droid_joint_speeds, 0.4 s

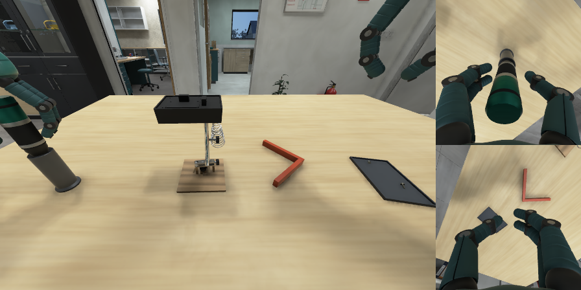R joints 81 73 -55 110 96 -98 16, 433 -256 258, 0 0 -100, 77 64 0, 18, tips 0 -19 145, 12 17 147, -12 17 147. L joints 73 83 -70 103 94 -80 -23, 432 370 148, -4 0 -100, -51 86 2, 56, tips 0 37 145, 12 -35 146, -12 -36 147. Torso joints 476. Base. Head 0 35. Camera 196 0 286, 82 0 -57, 0 -100 0

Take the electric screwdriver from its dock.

[0.00, 0.00, 0.00, 0.00, 0.00, 0.00, 0.00, 0.86, 0.000, 0.000, 0.000, 0.000, 0.000, 0.000, 0.000, 0.000, 0.000, 0.00, 0.00, 0.00, 0.00, 0.00, 0.00, 0.01, 0.63, 0.000, -0.014, 0.000, 0.000, 0.012, 0.000, 0.000, 0.012, 0.001, 0.000, 0.000, 0.000, 0.000, 0.00, 0.00]
